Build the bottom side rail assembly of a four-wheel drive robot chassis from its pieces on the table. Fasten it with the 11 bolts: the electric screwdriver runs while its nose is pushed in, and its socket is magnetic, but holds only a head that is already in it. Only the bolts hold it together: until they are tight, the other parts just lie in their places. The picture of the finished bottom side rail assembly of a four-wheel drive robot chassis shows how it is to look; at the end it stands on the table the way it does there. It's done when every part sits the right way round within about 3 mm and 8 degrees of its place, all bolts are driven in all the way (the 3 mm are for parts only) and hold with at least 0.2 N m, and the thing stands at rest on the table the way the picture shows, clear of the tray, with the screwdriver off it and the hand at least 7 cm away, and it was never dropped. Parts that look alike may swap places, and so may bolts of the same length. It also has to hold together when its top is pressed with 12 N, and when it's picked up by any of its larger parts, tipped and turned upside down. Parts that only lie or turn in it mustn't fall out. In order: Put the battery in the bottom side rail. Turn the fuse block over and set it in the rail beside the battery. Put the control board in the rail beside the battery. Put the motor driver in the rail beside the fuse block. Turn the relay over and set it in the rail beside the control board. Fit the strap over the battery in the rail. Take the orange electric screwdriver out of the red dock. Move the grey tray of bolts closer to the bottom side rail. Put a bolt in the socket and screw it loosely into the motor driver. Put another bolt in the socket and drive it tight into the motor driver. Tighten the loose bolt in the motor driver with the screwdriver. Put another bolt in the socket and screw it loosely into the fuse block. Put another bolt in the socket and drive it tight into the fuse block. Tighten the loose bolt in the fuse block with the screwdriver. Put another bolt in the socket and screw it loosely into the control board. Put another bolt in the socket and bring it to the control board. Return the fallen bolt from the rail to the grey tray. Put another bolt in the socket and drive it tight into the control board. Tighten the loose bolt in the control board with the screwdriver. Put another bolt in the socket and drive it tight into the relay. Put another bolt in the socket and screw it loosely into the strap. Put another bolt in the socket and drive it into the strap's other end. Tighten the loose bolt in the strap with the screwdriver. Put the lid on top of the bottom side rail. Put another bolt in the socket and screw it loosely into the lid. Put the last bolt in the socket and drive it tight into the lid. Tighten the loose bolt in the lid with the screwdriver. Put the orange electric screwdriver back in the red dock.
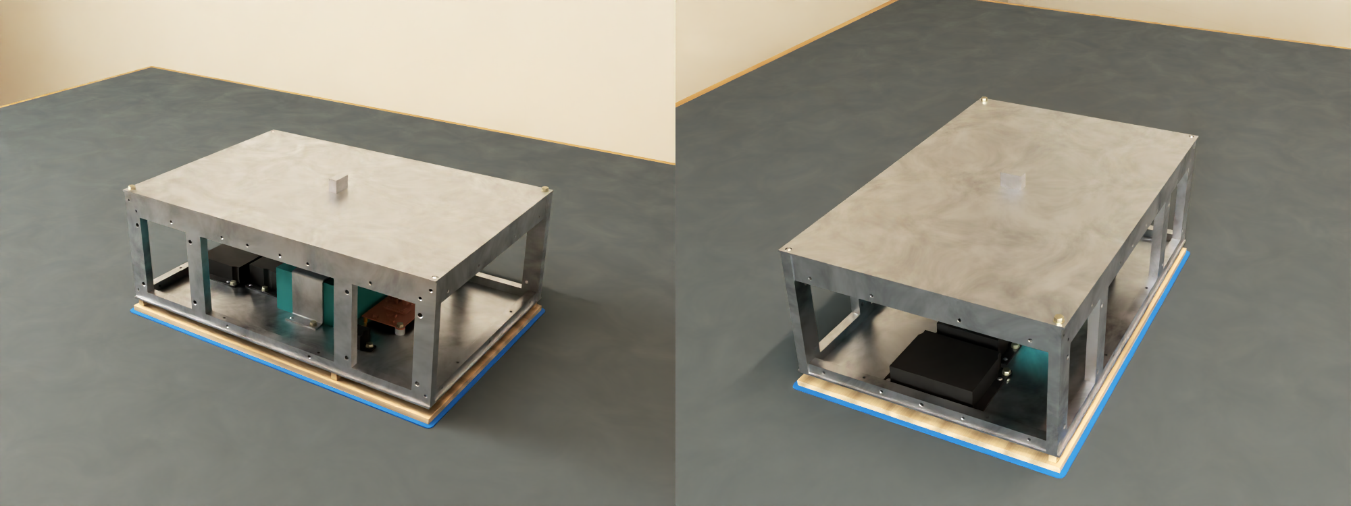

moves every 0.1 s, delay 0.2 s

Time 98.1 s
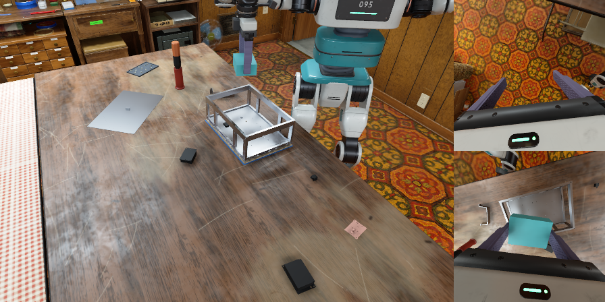C540 R507622517499600502504502400098e494580587 L699631458491595471420510560128e754572535

R500499501 L500499500 B558496422
R502499498 L503500501 B556496425
R501499496 L504500502 B552496429
R501499494500499500500 L507499503499499500500 B548497433
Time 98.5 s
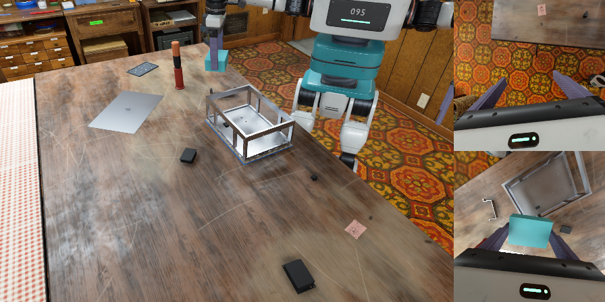C540 R484622525500600502480502402098e488580596 L656632422484595474437510577128e728573483

R503499492500498500500 L510499503499498500500 B544498439
R503499489500497501500 L513499502500497500500 B539498446
R503498486500497501500 L515500502500497500500 B534498454
R503498484500497500500 L517499502500497500500 B528499462
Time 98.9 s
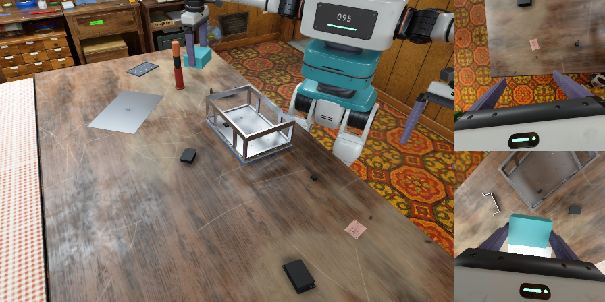C540 R470622531500600502466502406098e485580600 L625631404480595476449511585128e709574457

R503499483499496500500 L519499501500496500500 B521500471
R504499481499496500500e497493486 L521500501500496500500 B514500480
R504498480500496500500 L522500502500496501500 B508500490
R503498480500496501500 L522500502500496500500
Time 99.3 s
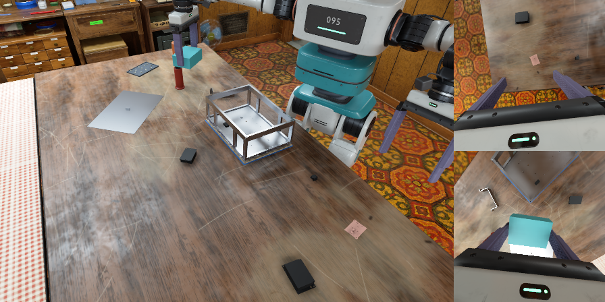C540 R461622531500600502461502408098e482578600 L609631395480595478454511588128e693576439

R503499482500496501500 L520500501500496500500
R502498488 L514500501
R501498494 L506500501
L501500500
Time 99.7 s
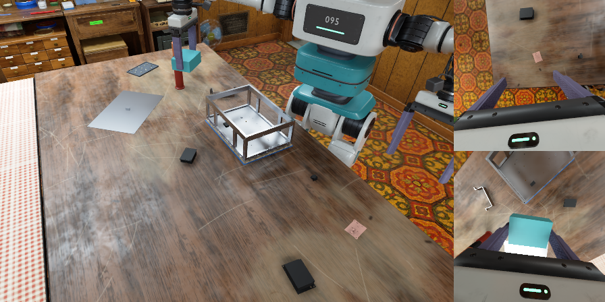C540 R461622523499600502465502406098e480576593 L615631394480595477449510586128e696580440

R500499499 L501500500
hold
R501499500500499500500
hold
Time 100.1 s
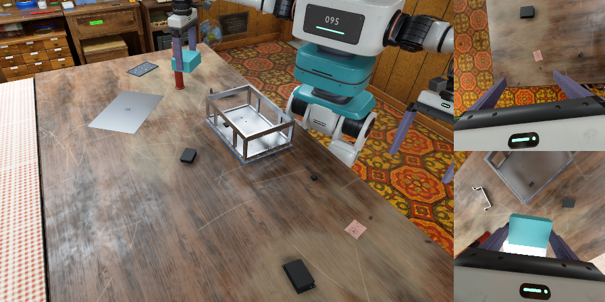C540 R461622522499600502465501406098e479576592 L616631394480595477450511586128e697581441

hold
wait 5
R501500498500501500500
R502502495500502500500
R505505489500504500500
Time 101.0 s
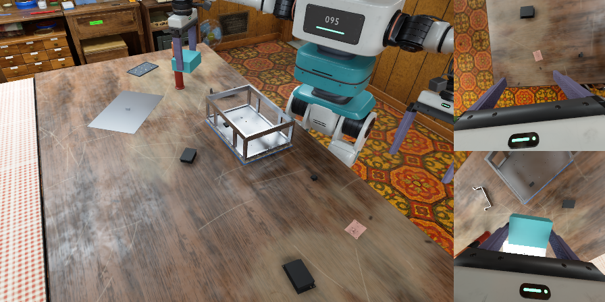C540 R462622522500600502465501406098e479576592 L616631394480595477450511586128e697581441

R510509481500507500500
R516513475500510500500
R522516472500512500500
R528519472499514500500
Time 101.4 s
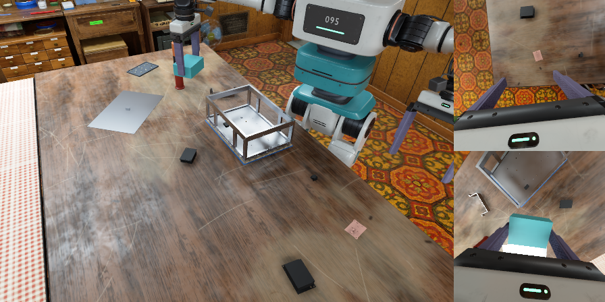C540 R465625516500600502458502409098e479576588 L616631394480595477450511586128e697581441

R534521476499515500500
R538521481500515500500
R540520487500514499500
R541519492499514499500e500502491
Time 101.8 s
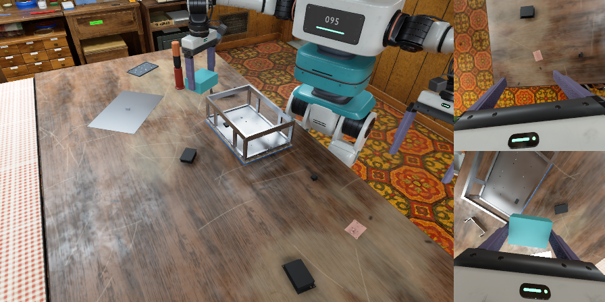C540 R480635504499600502437501422098e478578578 L616631394480595477450511586128e697581441

R542518497499514500500
R543516502500513500500
R544517506500512499500
R543518508500511499500
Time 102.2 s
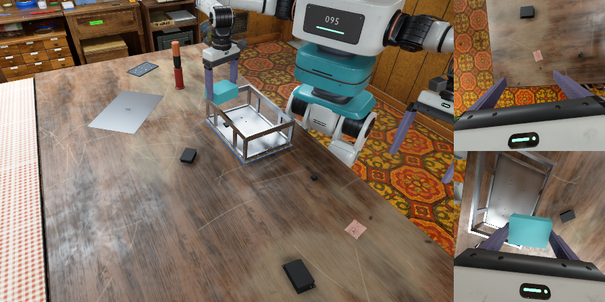C540 R496643501499600501424500435098e478579575 L616631394480595477450511586128e697581441

R538520509500510499500
R531523507500508499500
R522526506500505499500
R513528504500503499500e500510495
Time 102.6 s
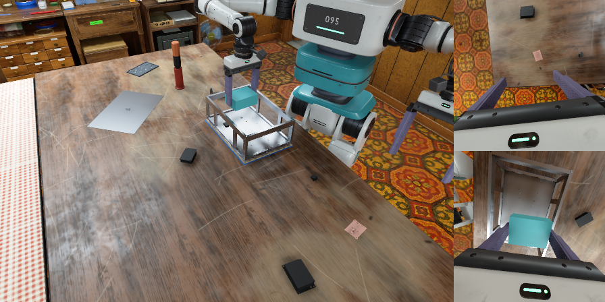C540 R513652505500600501415501448098e478582572 L616631394480595477450511586128e697581441

R505530502
R501530501500501500500
R500529501
R499525500
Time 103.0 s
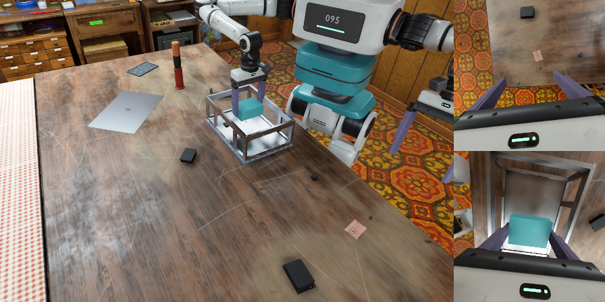C540 R518666506501600501413501451098e478589569 L616631394480595477450511586128e698580441

R500518500
R500509500
hold
R500500500
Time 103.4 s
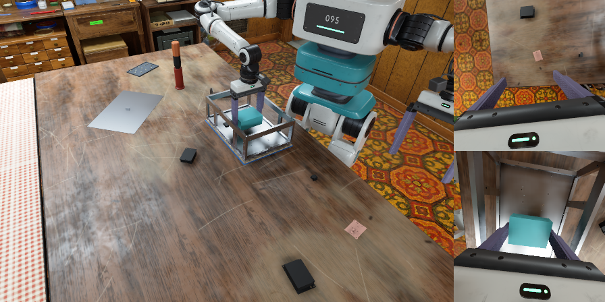C540 R518675506501600501413501451098e478593569 L616631394480595477450511586128e698580441

hold
R500499500
hold
hold
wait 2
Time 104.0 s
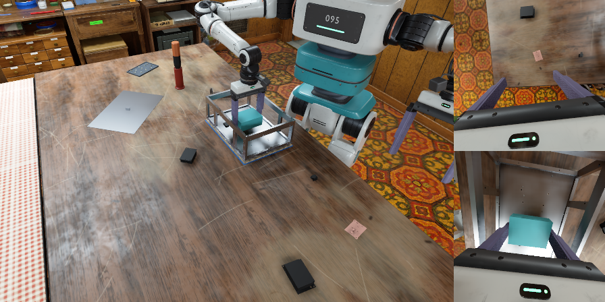C540 R518675506501600501413501451098e478593569 L616631394480595477450511586128e698580441

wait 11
R500501500
R500505499
R500509498
R500511499
R500510500
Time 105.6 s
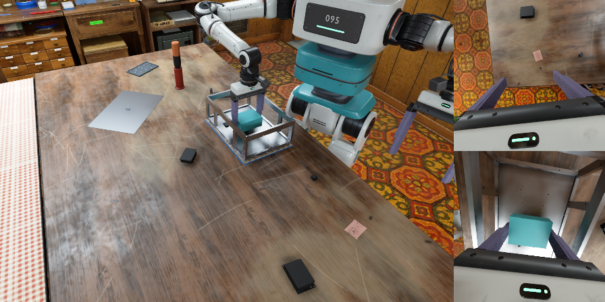C540 R518677506501600501413501451098e478594568 L616631394480595477450511586128e698580441

R500507500
R500504500
R500503501
hold
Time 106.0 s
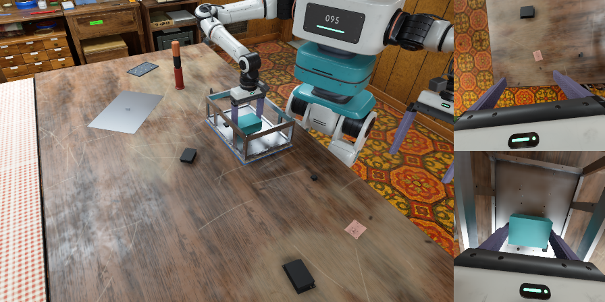C540 R518681506501600501413501451098e479596568 L616631394480595477450511586128e698580441

hold
R500500500
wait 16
R500500500500500500505
hold
R500500500500500500509
hold
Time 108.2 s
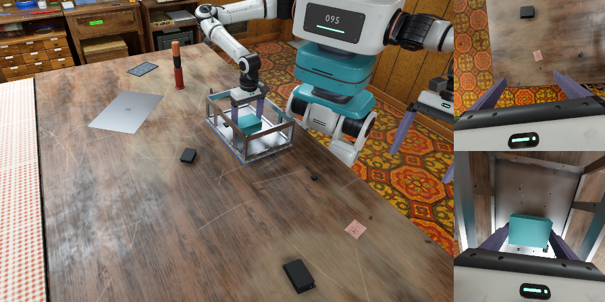C540 R518682506501600501413501451098e479596568 L616631394480595477450511586128e698580441

R500501500500500500514
hold
R500500500500500500488
hold
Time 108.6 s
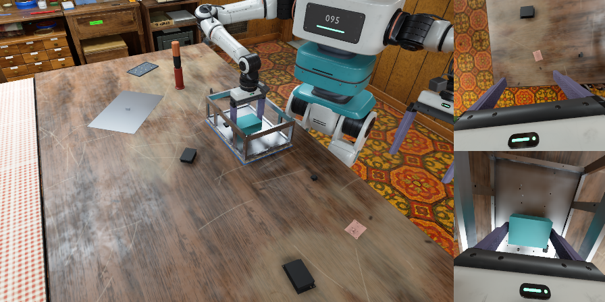C540 R518682506501600501413501452112e479596568 L616631394480595477450511586128e698580441

R500500500
hold
R500500500500500500509
hold
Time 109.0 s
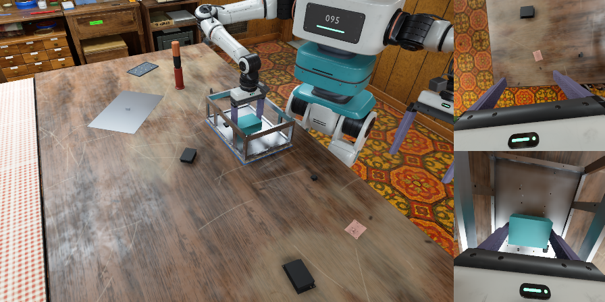C540 R518682506501600501413501451100e479596568 L616631394480595477450511586128e698580441

hold
hold
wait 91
R500495500
R501489500
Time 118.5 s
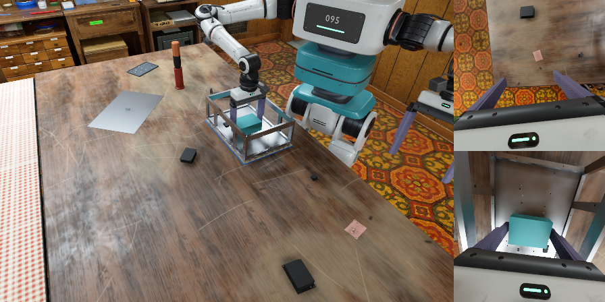C540 R518682506501600501413501451109e479596568 L616631394480595477450511586128e698580441

R500478499e498487500
R500468499
R499458499
R496454497500502500492
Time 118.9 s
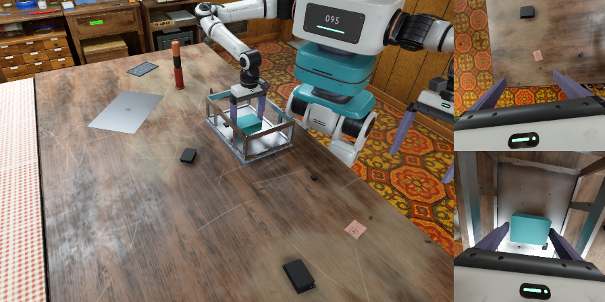C540 R518677506501600501413501451109e478594568 L616632394480595477450511586128e698581441

R487459491500506500500
R477467483501509500479
R468481476501513500500
R463492472500515500470e502494488
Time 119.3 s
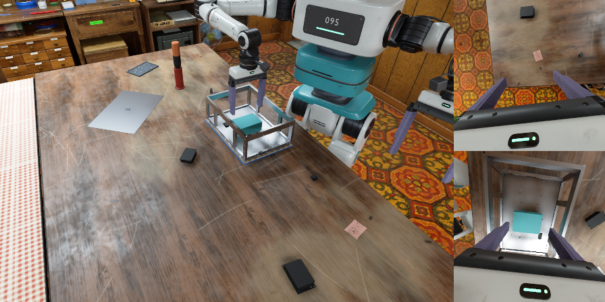C540 R514656503501600500410501457109e478584569 L616631394480595477450511586128e697581441

R461499472500516500500
R460500472500516501488
R460501472500516501500
R460501471499516501496
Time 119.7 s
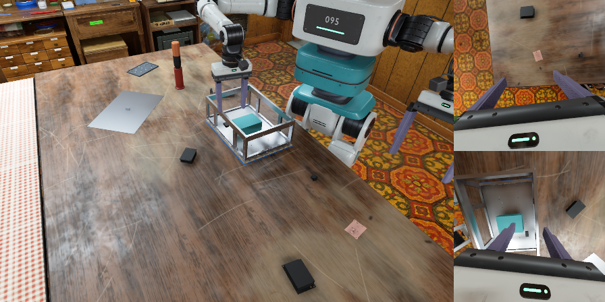C540 R500653493502600501403502475076e478583565 L616631394480595477450511586128e697581441

R460501470499516501500
R460501470499516501500
R460502471500515501500
R461507472500515501500
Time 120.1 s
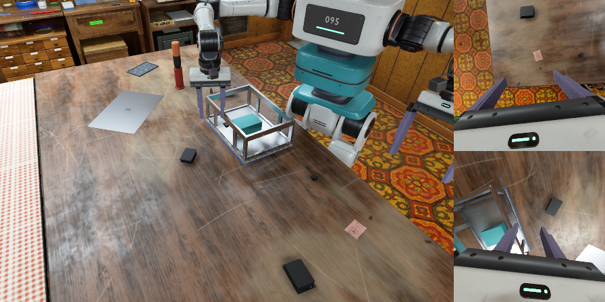C540 R482653480502600501400502499060e481584555 L616631394480595477450511586128e697581441

R468520477499512502500
R477534483499509502500
R487538490
R494535496
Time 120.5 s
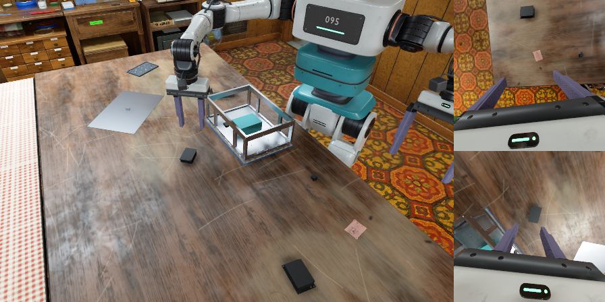C540 R467656469502600501402502521060e486586541 L616631394480595477450511586128e697581441

R498527499
R499517499
R499508499
R500503500
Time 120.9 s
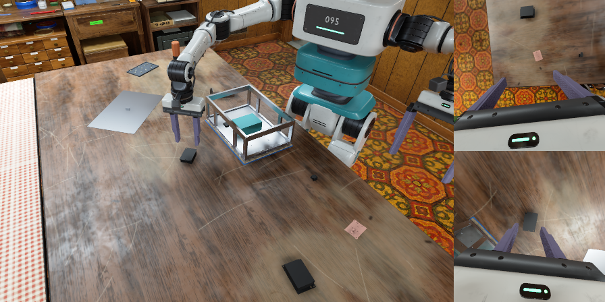C540 R463671466501600501403501524060e490594536 L616631394480595477450511586128e697581441

hold
hold
hold
hold
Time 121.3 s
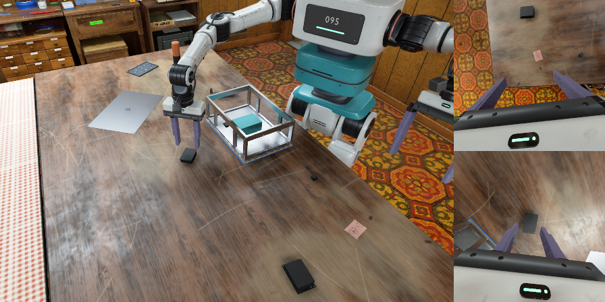C540 R463673466501600500403501524060e490595536 L616631394480595477450511586128e697581441

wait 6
R500504500
R500508500500501500500
R500516499
R499522499
R499522500
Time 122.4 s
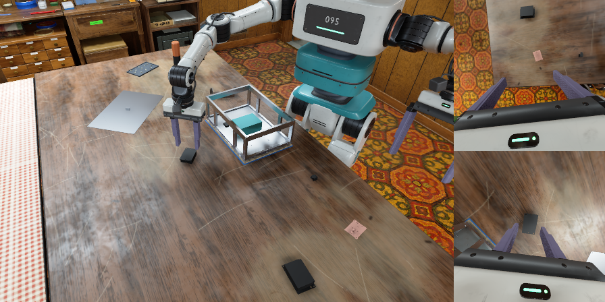C540 R463675466501600500403501525060e491596535 L616631394480595477450511586128e697581441

R499518500
R500514500
R500510500
R500508500
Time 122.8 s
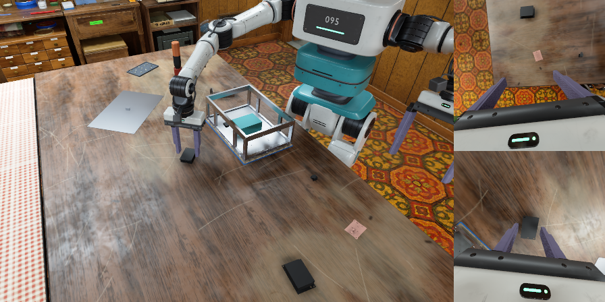C540 R463684466501600501403501525060e493601533 L616631394480595477450511586128e697581441

R500508500
hold
hold
R500500500500500500460
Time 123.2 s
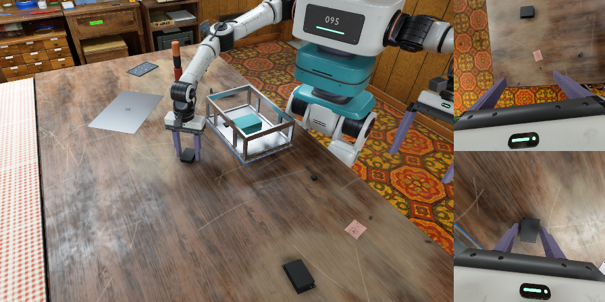C540 R463687466501600500403501525060e493602533 L616631394480595477450511586128e697581441

R500500500500500500460
R500500500500500500460
hold
R500500500500500500460
R500500500500500500490
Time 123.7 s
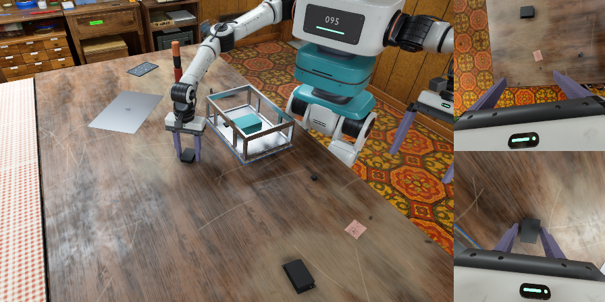C540 R463688466501600501403501525046e494602532 L616631394480595477450511586128e697581441

R500500500500500500490
R500500500500500500490
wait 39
R500499500 L499500501
R500495500 L496500503502499502500
R500489499 L490500507504497505492
R501480499499500499500 L481500514507495509500
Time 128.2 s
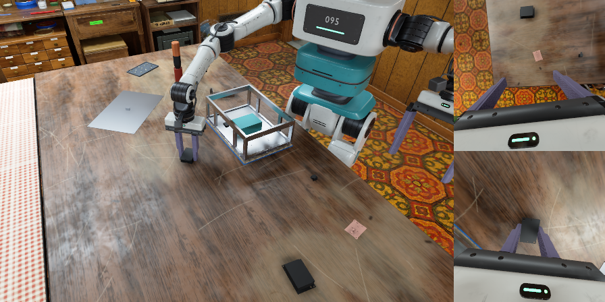C540 R463687466501600501403501525043e494602532 L616631395480595477449510586128e697581441

R505473500498499497500 L473500521511494512484
R516469500494496491500 L464500527515492516500
R527469499489493485500 L458499531519490518475
R535470499485490481500 L456498534521490518500
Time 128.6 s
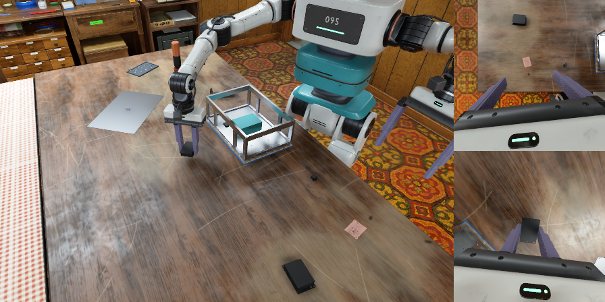C540 R465678466504600498403504524043e491598535 L607631402467594487442491581123e697581441

R539471499482489479500 L455497534522491518491
R541471497480489478500 L456498534524491517500
R541470497479489479500e491511532 L457498534525492516491e492498494
R540469497477490480500 L456497534525493515500
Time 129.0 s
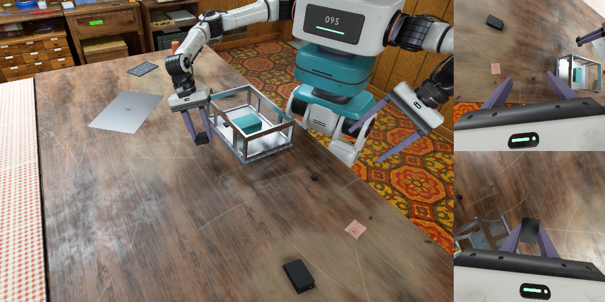C540 R480665465532592477406534505043e483597550 L588631416444582509439452563094e695581439

R540468499476491480500 L456496534526494514491
R539468499476491480500 L458497534527495513500
R539467499476492481500 L459496532528496512500
R538467500475494482500 L459495532528498511500
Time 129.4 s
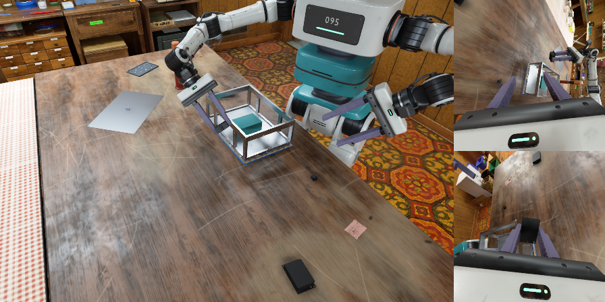C540 R499650464563563455423558472043e480606567 L567630433426558533449418527076e688582434

R536466501475495483500 L458494532528499510500
R534467502475496483500 L459494532528500509500
R532469502476497484500 L461494529527501508500
R527475502480498487500 L466495526524502507500
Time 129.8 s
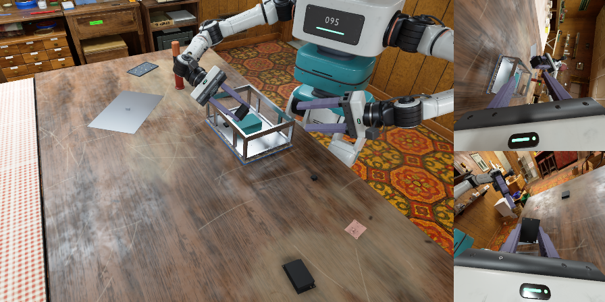C540 R515635465579526444441559445043e483616576 L549628447419529551460409488076e675589427

R521481502485499490500 L473496522519503506500
R514488501490500493500 L483497515513502504500
R508493501493500496500 L490497508508501502500e489508499
hold
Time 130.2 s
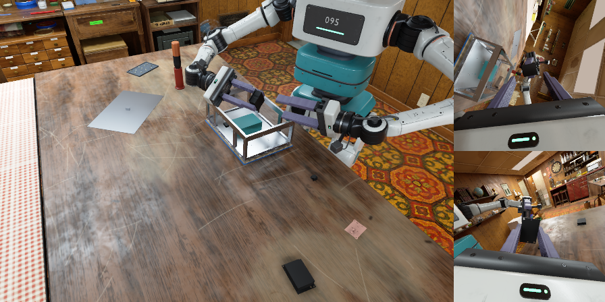C540 R524627465581499442451552431043e487625579 L537626456419507559466413463076e663600425

R501499500 L499500501501500501500
hold
hold
hold
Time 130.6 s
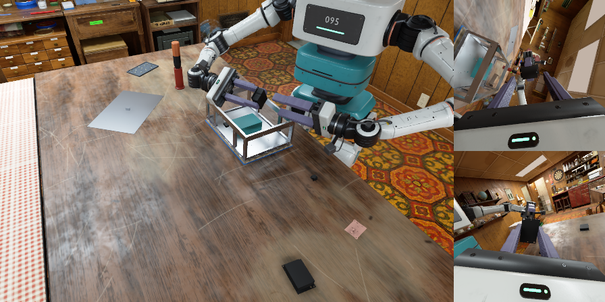C540 R525626465581497442452551429043e488626578 L536626457419503559467414461076e662601425

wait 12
L498500502
L495500504
L490500509499500500500
L483500514
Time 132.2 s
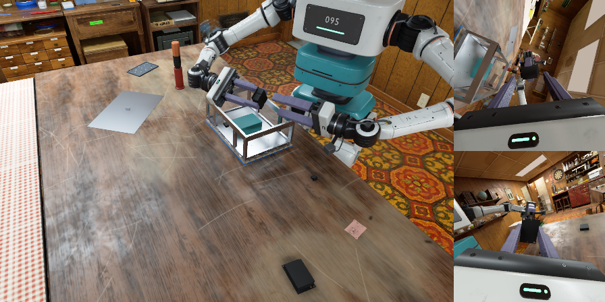C540 R525626465581497442452551429043e488626578 L535626458419504559467414461076e661601425

L480500515
L482501513500500499500
L486501509
L490500507
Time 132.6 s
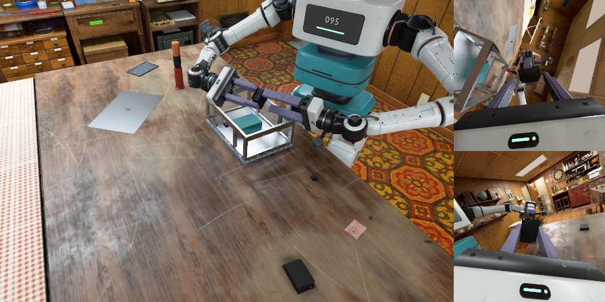C540 R525626465581497442452551429043e488626578 L527626464420504559467414461076e654602424

L492500505
L493501504
L496501503
hold
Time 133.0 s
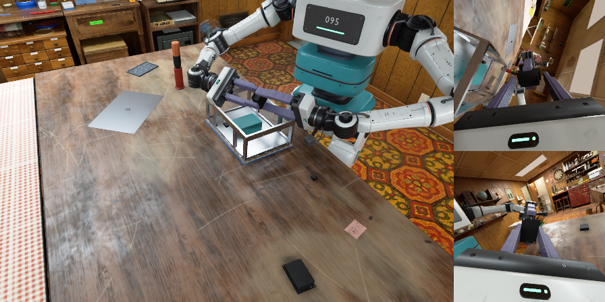C540 R525626465581497442452551429043e488626578 L524626466420505559467414461076e651603424

hold
L500500500500500500460
L500500500500500500460
L500500500500500500460
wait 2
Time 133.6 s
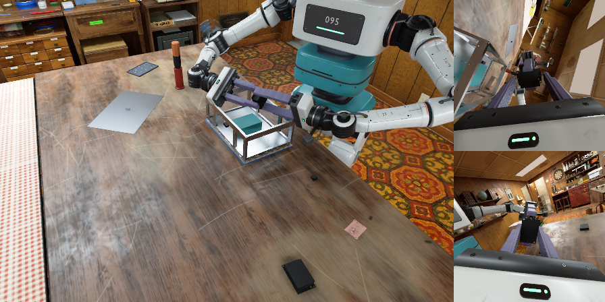C540 R525626465581497442452551429043e488626578 L523626467420505559467414461076e650603424

L500500500500500500460
L500500500500500500490
L500500500500500500490
L500500500500500500490
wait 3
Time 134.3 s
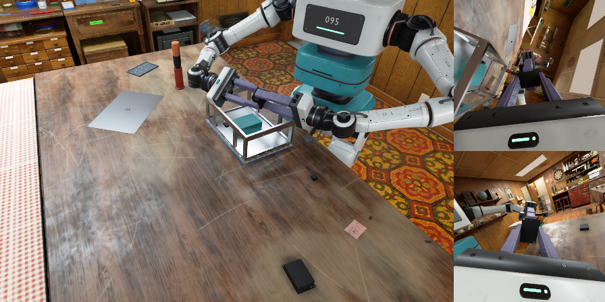C540 R525626465581497442452551429043e488626578 L523626467420505559467414461052e650603424

hold
hold
hold
hold
hold
hold
R500500500500500500518
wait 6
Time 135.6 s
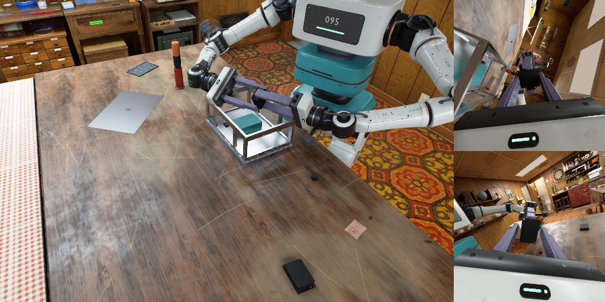C540 R525626465581497442452551429061e488626578 L523626467420505559467414461052e650603424

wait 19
R499500501
R497501502
R493501505
R488501509
R482501514
R476501518501500500500
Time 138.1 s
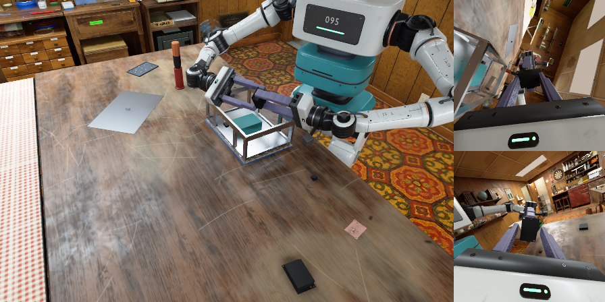C540 R522626468581497442452551429061e488626580 L523626467420505559467414461052e650603424

R473501520504501500500
R473500520511502500500
R476499517518504500500 L500501501498500500500
R482499512523506500500 L500502502494500501500
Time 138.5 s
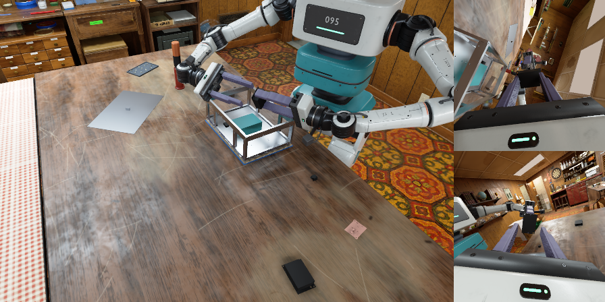C540 R512626475581499441451555432061e487623584 L523626467420505559467414461052e650603424

R486499508525507500500 L499504504487501501500
R488498506525509500500e493470514 L499508507478503502500
R487497506524510500500 L498511510471504502500
R486497507524511499500 L499513511468506502500
